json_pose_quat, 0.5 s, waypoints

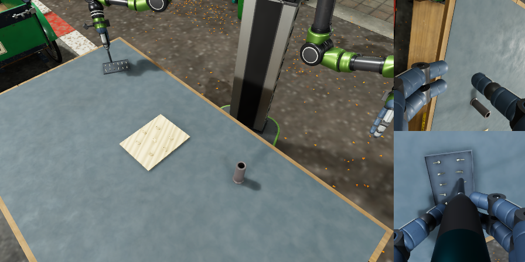R 261 -745 137, 0 2 -100, -76 -65 -2, 21, tips 0 -20 145, 12 19 146, -12 17 146. L 401 540 258, 54 -8 -84, 82 -16 55, 26, tips 0 22 146, 12 -21 147, -12 -21 147. Base. Camera 1194 251 992, -56 -28 -78, -44 90 0
{"right": {"position": [0.261, -0.745, 0.137], "rotation": [0.010, -0.909, 0.416, 0.003], "gripper": 0.021, "thumb": [0.000, -0.020, 0.145], "index": [0.012, 0.019, 0.146], "middle": [-0.012, 0.017, 0.146]}, "left": {"position": [0.401, 0.540, 0.258], "rotation": [0.213, 0.736, 0.614, 0.191], "gripper": 0.026, "thumb": [0.000, 0.022, 0.146], "index": [0.012, -0.021, 0.147], "middle": [-0.012, -0.021, 0.147]}, "base": [0.000, 0.000, 0.000]}

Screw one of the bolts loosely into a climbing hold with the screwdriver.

{"right": {"position": [0.269, -0.757, 0.125], "rotation": [0.011, -0.908, 0.418, 0.001], "gripper": 0.007, "thumb": [0.000, 0.001, 0.137], "index": [0.012, 0.001, 0.139], "middle": [-0.012, 0.001, 0.139]}, "left": {"position": [0.400, 0.541, 0.258], "rotation": [0.214, 0.736, 0.614, 0.190], "gripper": 0.025, "thumb": [0.000, 0.021, 0.146], "index": [0.012, -0.020, 0.147]}, "base": [0.000, -0.001, 0.000]}
